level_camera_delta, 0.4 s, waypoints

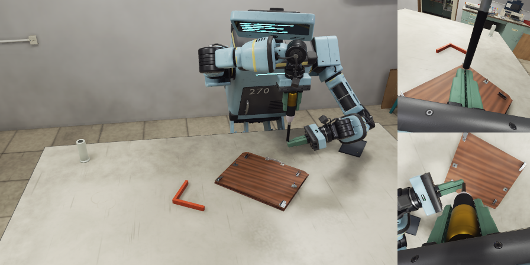R 320 637 1210, 1 100 -1, -100 1 -6, 35. L 334 799 1211, -97 24 -8, -8 0 100, 1. Base. Camera 995, -2 52 85, 100 3 0

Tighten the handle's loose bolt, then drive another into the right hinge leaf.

R499498500501502501490 L500500500500500500499 B500500500
